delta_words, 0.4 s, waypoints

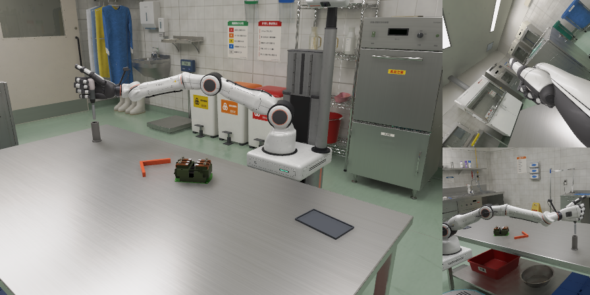R -696 293 1773, -61 -9 -79, -78 -9 62, 0, tips 93 135 113, 32 70 103, 7 69 101, -17 65 96, -41 66 94. Base. Camera 598, 0 33 95, 100 1 0

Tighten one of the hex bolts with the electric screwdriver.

R up 3 tipaway 0 open 1t499501500i500500498m500501498r500501499l500500500 B500500500
